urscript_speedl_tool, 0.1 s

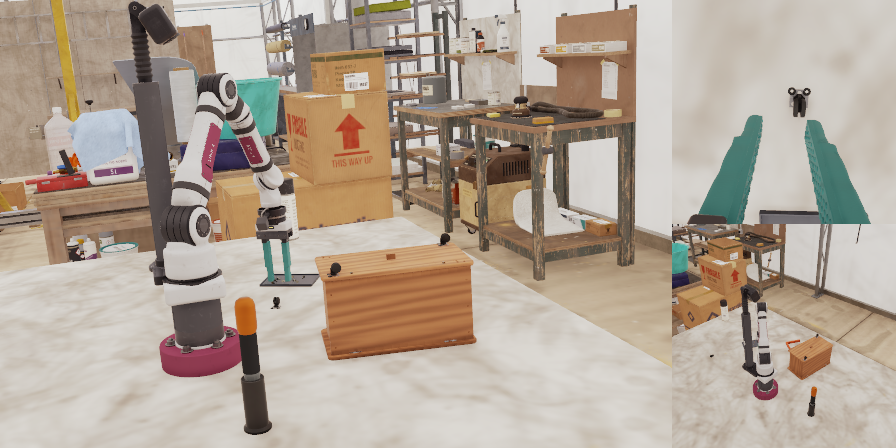R -181 528 1773, 1 100 -1, -95 2 31, 34. Camera 608, -2 22 97, 100 8 0

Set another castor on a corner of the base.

speedl(in_tool([-0.011, 0.038, 0.051, 0.01, 0.01, -0.17]), a=5)
rq_move(148)
